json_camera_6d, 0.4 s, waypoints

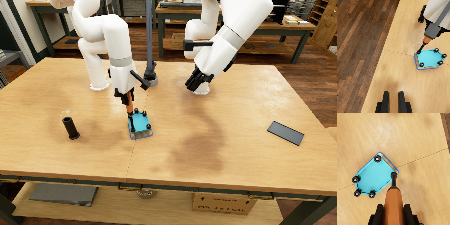R -165 -60 746, -1 77 64, -43 58 -69, 27. L 80 -96 593, -57 70 44, -19 -63 75, 11. Camera 1427, 1 -77 -64
{"right": {"position": [-0.165, -0.060, 0.746], "rotation": [0.905, 0.279, -0.322, -0.426, 0.580, -0.694], "gripper": 0.027}, "left": {"position": [0.080, -0.096, 0.593], "rotation": [-0.798, -0.346, -0.494, -0.193, -0.630, 0.753], "gripper": 0.011}}

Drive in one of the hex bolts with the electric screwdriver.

{"right": {"position": [-0.167, -0.055, 0.751], "rotation": [0.904, 0.281, -0.322, -0.427, 0.580, -0.694], "gripper": 0.000}, "left": {"position": [0.080, -0.095, 0.593], "rotation": [-0.798, -0.346, -0.494, -0.192, -0.630, 0.753], "gripper": 0.011}}
